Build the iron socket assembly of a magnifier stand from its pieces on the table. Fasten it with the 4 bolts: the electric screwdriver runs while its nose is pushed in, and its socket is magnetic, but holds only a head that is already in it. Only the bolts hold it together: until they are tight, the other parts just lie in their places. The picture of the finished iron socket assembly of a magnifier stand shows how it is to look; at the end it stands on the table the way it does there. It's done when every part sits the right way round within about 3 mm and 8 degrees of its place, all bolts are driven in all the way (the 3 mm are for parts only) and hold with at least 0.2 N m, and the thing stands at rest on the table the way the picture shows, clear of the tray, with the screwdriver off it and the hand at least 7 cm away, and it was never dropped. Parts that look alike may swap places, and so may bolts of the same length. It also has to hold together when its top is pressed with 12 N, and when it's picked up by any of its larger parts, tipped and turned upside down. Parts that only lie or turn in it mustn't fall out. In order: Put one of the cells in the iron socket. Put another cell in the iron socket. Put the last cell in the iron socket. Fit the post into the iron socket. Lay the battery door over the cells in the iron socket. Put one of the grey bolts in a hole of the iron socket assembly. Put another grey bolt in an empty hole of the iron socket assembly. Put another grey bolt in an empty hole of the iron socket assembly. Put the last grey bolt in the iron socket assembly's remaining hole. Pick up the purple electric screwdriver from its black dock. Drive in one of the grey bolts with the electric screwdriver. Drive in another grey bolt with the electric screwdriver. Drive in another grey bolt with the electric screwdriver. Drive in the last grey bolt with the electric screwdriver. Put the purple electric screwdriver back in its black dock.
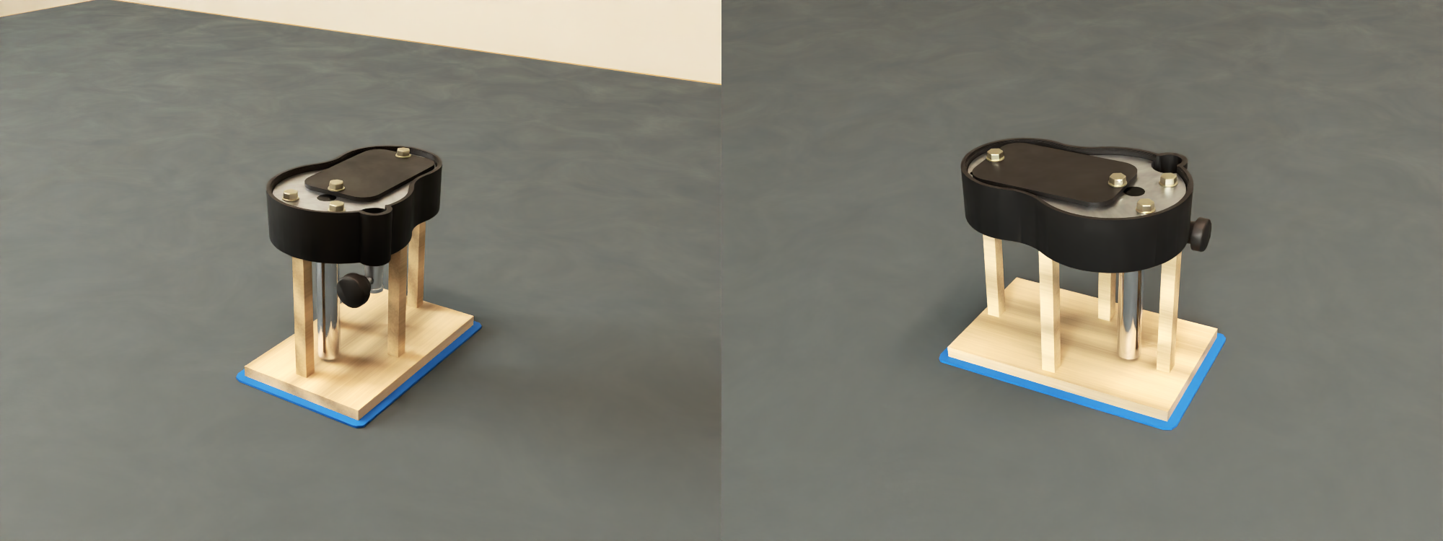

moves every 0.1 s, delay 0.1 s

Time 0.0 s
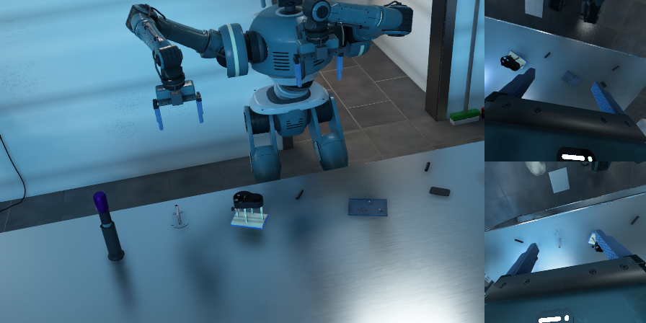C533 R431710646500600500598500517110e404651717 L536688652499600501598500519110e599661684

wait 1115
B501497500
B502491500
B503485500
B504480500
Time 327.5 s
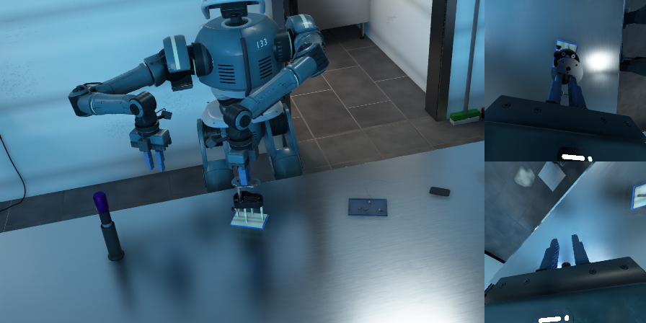C533 R409737630501600500593500463026e355699678 L478743610500600501530500596014e532674659

L500504500
L500504500
L500503500
hold
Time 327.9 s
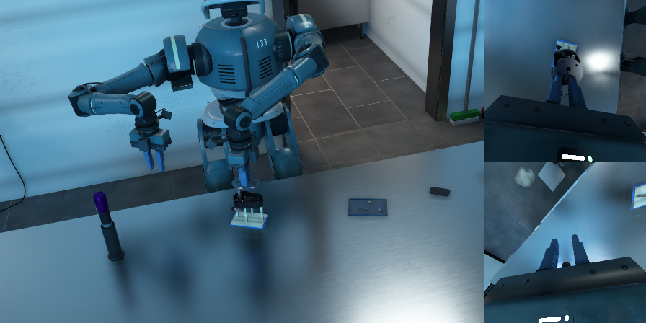C533 R409737630501600500593500463026e355699678 L478744610500600500530500596014e532675659

hold
hold
L500503500500500499500
Le496498500
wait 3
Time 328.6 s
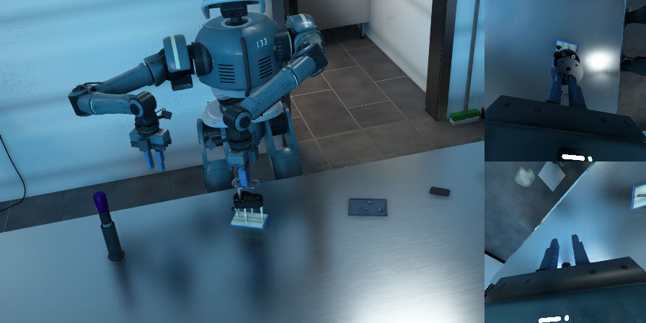C533 R409737630501600500593500463026e355699678 L478744610500600500530499596014e532674659

hold
L500502500
L500501500
L500499500
L500497501
hold
L500498500
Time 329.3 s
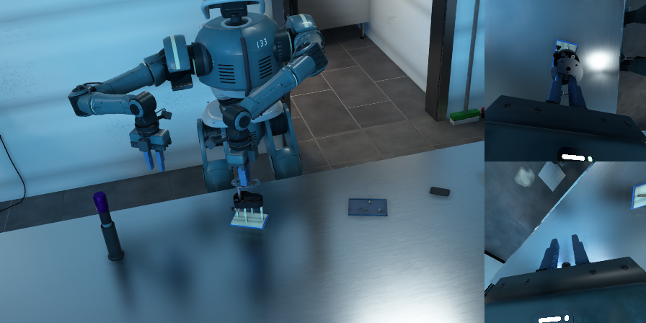C533 R409737630501600500593500463026e355699678 L477743610500600501530499596014e532674659

hold
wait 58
L500501500
L501502500
L501503500
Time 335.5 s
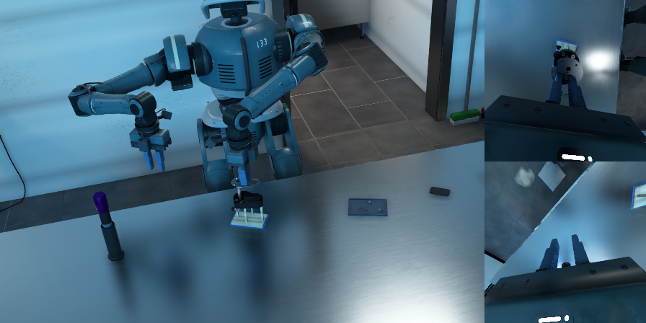C533 R409737630501600500593500463026e355699678 L477743610501600500530499596014e532674659

L500503500
L500503500
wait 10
L499501500
L499500500
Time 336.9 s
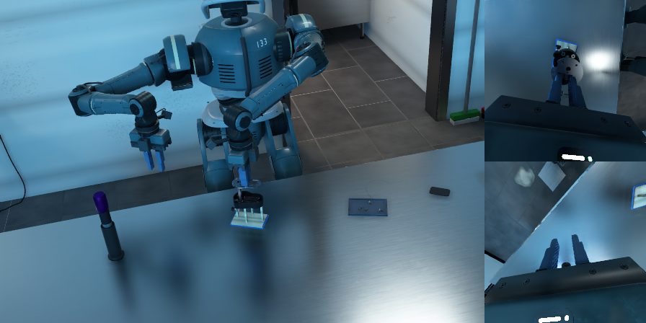C533 R409737630501600500593500463026e355699678 L478744610500600500530499596014e532674659

L499498500
hold
L500498500
hold
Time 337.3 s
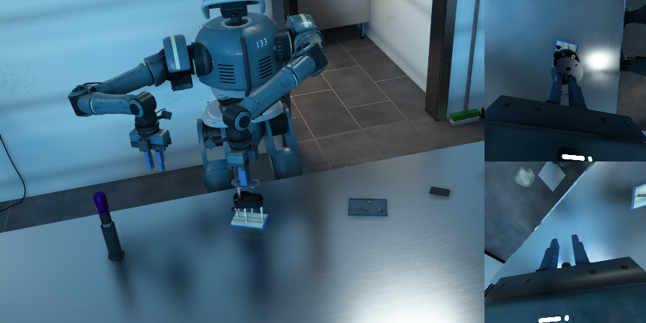C533 R409737630501600500593500463026e355699678 L477743610500600501530499596014e532674659

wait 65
L500501500
L500502500501500501500
L500503500
L501503500500500500500
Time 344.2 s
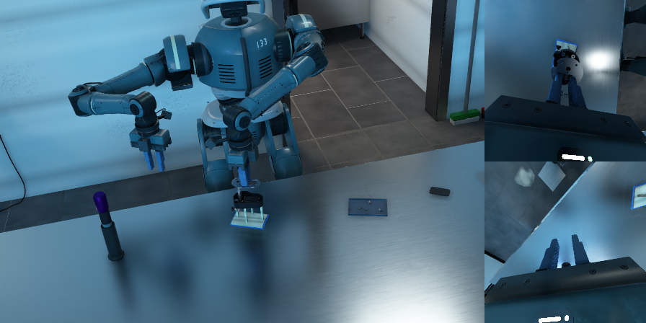C533 R409737630501600500593500463026e355699678 L477744610500600501530499596014e532674659

hold
hold
L500500500
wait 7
L500502500
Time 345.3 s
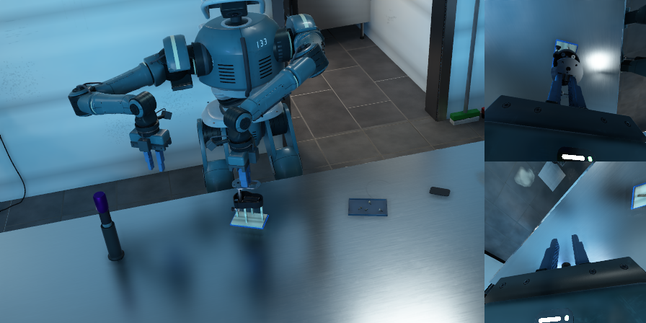C533 R409737630501600500593500463026e355699678 L478744610500600501530499596014e532675659

L500506501
L500512501
L500516501
L500518500
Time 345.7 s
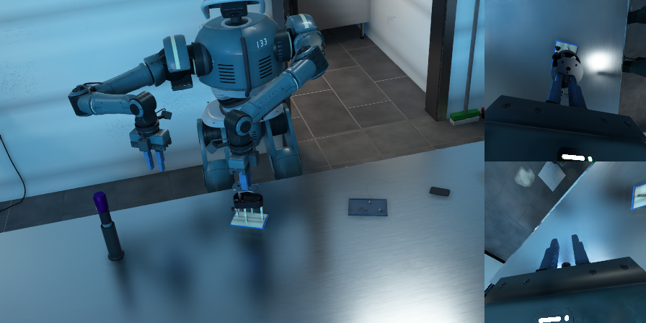C533 R409737630501600500593500463026e355699678 L478748610500600501529499596014e532676658

L500518500
L500514500
L500509500
hold
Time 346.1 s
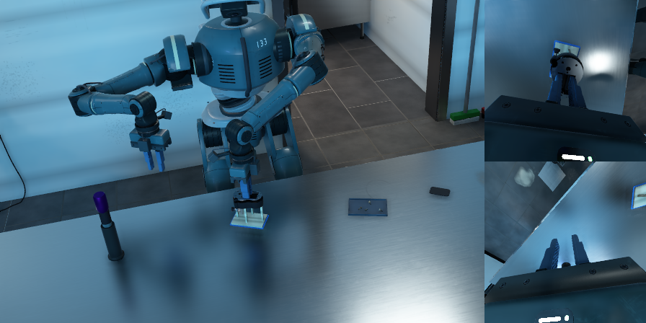C533 R409737630501600500593500463026e355699678 L478755610500600501530499596014e531680658

hold
hold
hold
L500500500
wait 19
L500502500
L501504500
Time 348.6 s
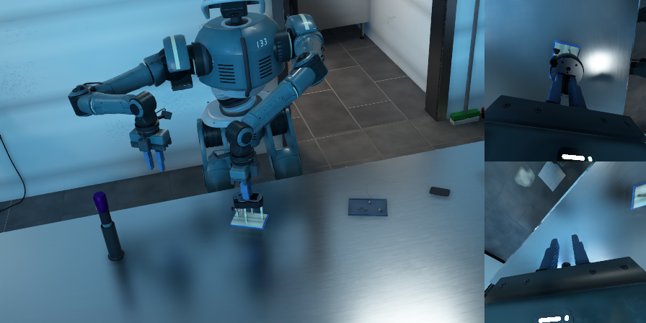C533 R409737630501600500593500463026e355699678 L478756610500600501530499596014e531681658

L501506501
L500505501
L500503501
hold
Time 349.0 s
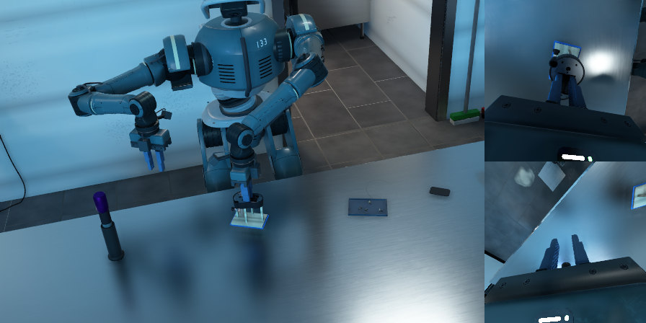C533 R409737630501600500593500463026e355699678 L478757610500600501530500596014e531682657

hold
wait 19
L500502501500500500494
hold
hold
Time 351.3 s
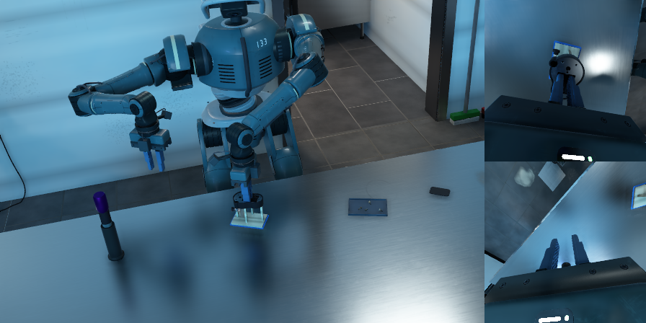C533 R409737630501600500593500463026e355699678 L478757610500600500529500596006e531682657

L501503501501500500503
L500502501
L500498501
L500493500
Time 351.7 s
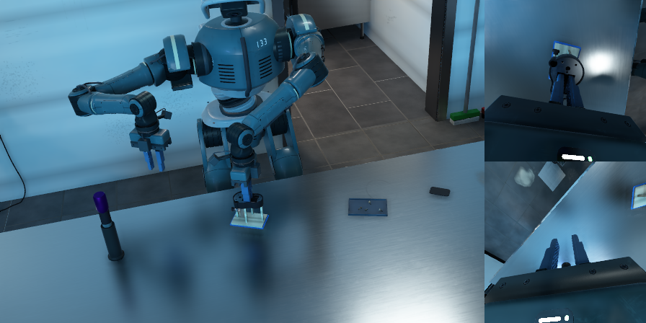C533 R409737630501600500593500463026e355699678 L478757610500600501529499596008e531682657

L500487500
L499484500
L500483499
L501483499500500499540
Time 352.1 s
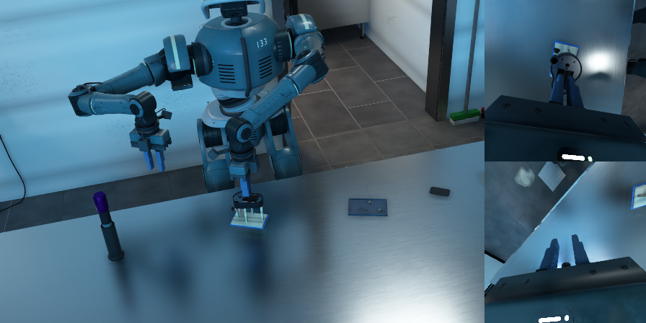C533 R409737630501600500593500463026e355699678 L477752610500600501530499596008e532679658

L501485499500500500540
L500489500500500500540
L500495500500500500533
hold
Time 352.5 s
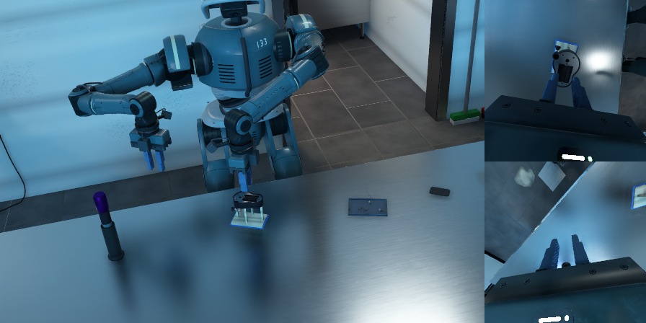C533 R409737630501600500593500463026e355699678 L478746610500600501529499596031e532676658

L500500500
hold
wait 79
L500499500
L500495500
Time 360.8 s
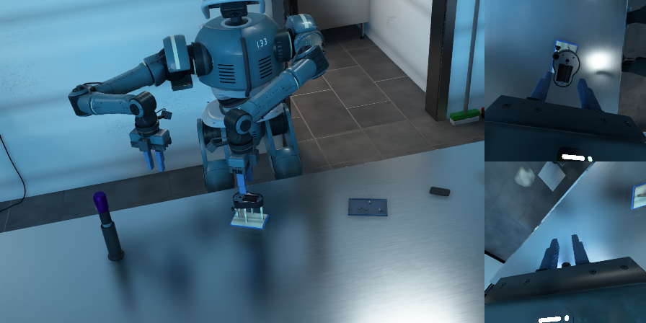C533 R409737630501600500593500463026e355699678 L478746610500600501530499596050e532676658

L501491500
L508488501
L519489502500501500500
L535496504e532488503
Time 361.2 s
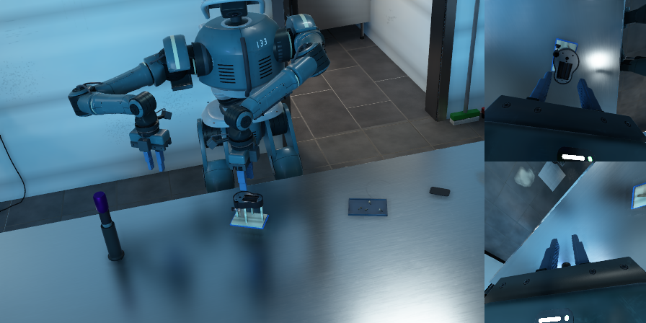C533 R409737630501600500593500463026e355699678 L479743610500600501530499596050e534674659

L548505505500501500500
L553509505500501500500
L553509505500502500504
L554507505
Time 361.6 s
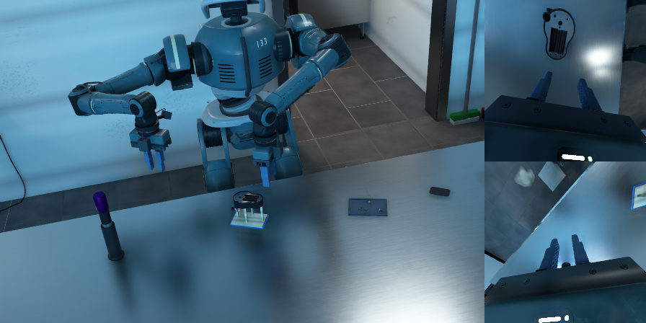C533 R409737630501600500593500463026e355698678 L498743612500600500531500595050e551670661

L554506505501501500500e539498515
L554507506501501500500
L554508507500501500500
L554508506500501500500
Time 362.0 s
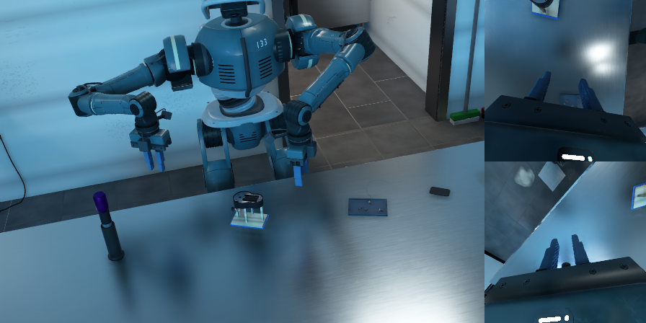C533 R409737630501600500593499463026e355699678 L521747614500600501533500594054e569670668

L555508505500501499500
L554508505500502499500e529503520
L553508506500502500504
L553507507
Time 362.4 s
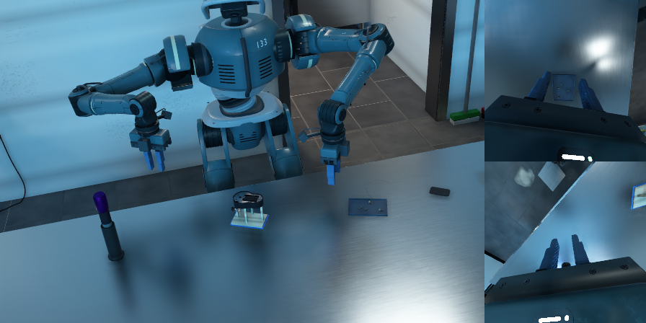C533 R409737630501600500593499463026e355699678 L545750617500600500535500594054e584672677

L554507507500501500500
L553506505
L552507503500501499500e515505516
L552507504
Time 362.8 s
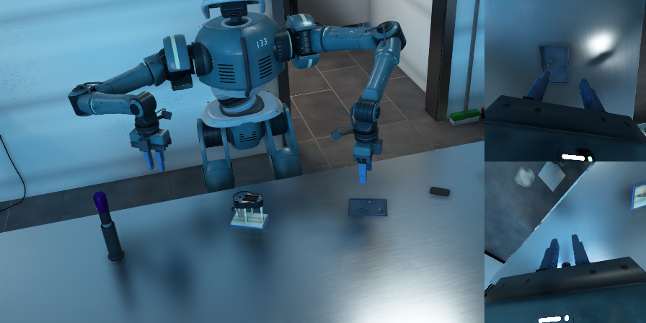C533 R409737630501600500593500463026e355698678 L568753620499600500537501593058e595675687

L553506505500501500500
L553507506500502500500
L553507505e510514512
L553508505500501500500
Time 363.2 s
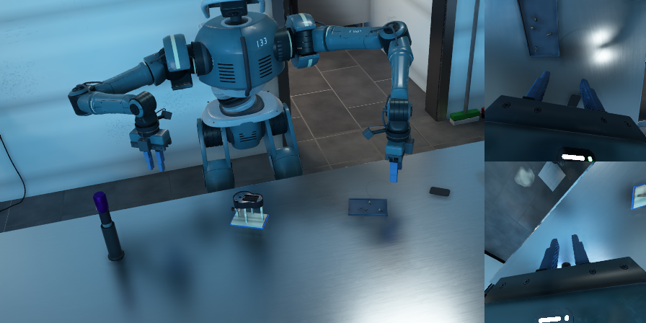C533 R409737630500600500593500463026e355698678 L591756622499600500539500592058e600678693

L551509505500501500505
L544512505500501499500
L535516503500501499500
L522521501
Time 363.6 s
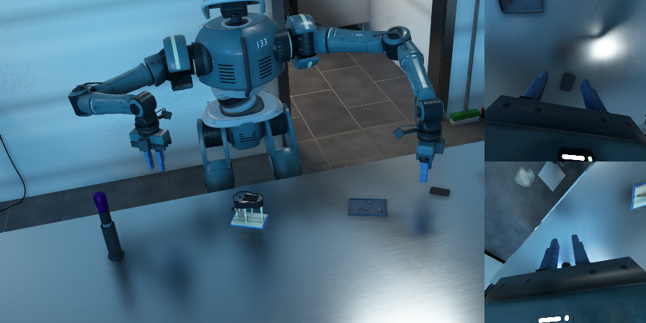C533 R409737630501600500593499463026e355699678 L613760625499600500540500591063e603684696

L511524500
L503521500
L501515500
L500507499499500500503
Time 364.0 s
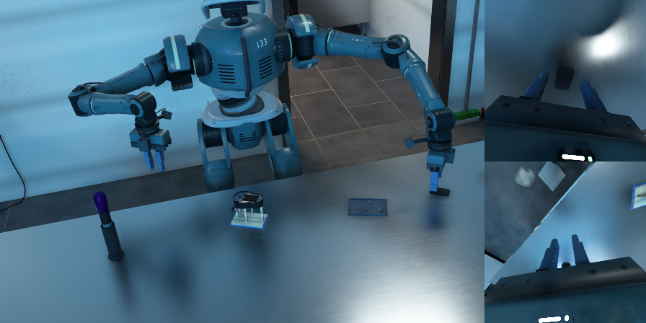C533 R409737630501600500593500463026e355699678 L619770625499600500541500591063e602690694

hold
hold
L500500500500500500496
hold
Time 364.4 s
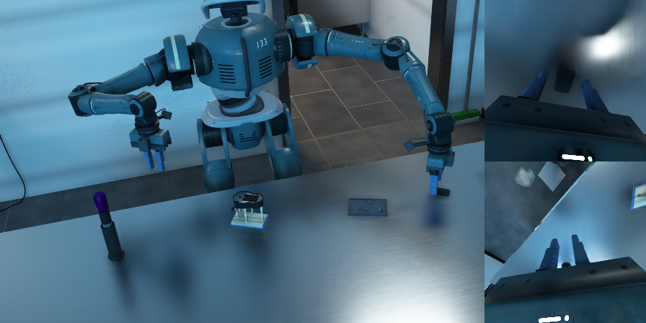C533 R409737630501600500593500463026e355699678 L619771625499600500541501591066e602691694

hold
hold
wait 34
L501500500500500500493
L503501499
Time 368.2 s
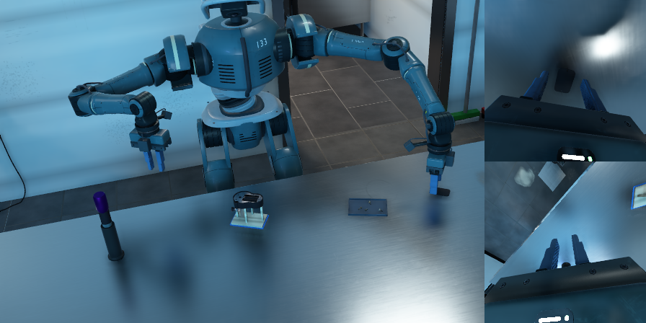C533 R409737630501600500593500463026e355699678 L619771625499600500541501591062e602691694

L505504498500501500489
L507507497
L506509498500501500500
L504509499
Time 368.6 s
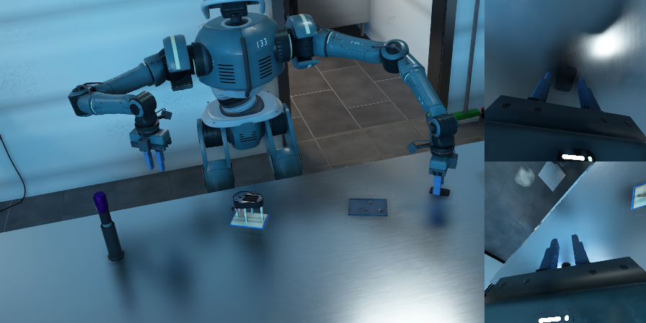C533 R409737630501600500593500463026e355699678 L622773624499600500542501591048e600693692

L501507499
hold
L500500500
hold
hold
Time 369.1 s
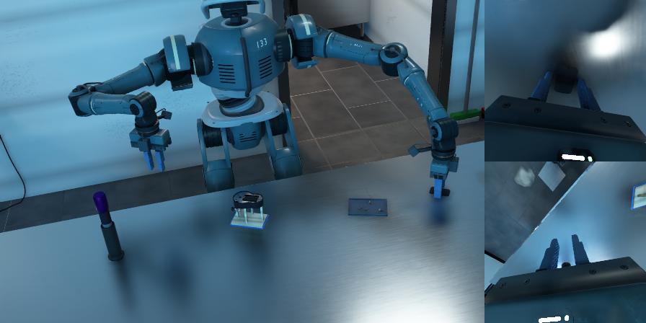C533 R409737630501600500593500463026e355699678 L622776624499600500542501591048e599695691

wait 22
L500500500500500500460
L500500500500500500460
L500500500500500500460
L500500500500500500463
hold
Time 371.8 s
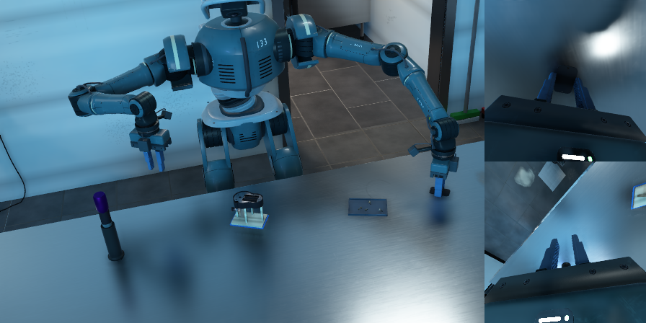C533 R409737630501600500593500463026e355699678 L622776624499600500542501591035e600695691

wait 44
L500498500
L500494500
L501486500
L501476500
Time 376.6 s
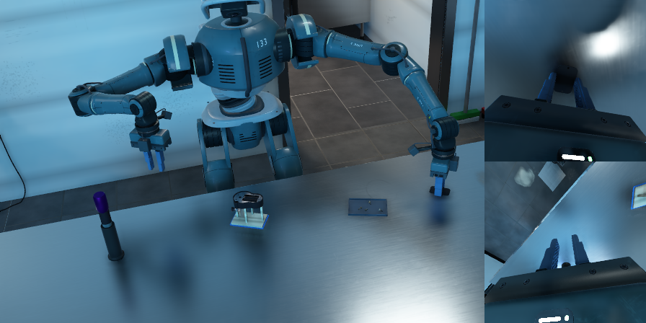C533 R409737630501600500593500463026e355699678 L622775624499600500542501591035e600694691

L495470500
L483468498
L469473496501499500500
L457483494e499483500
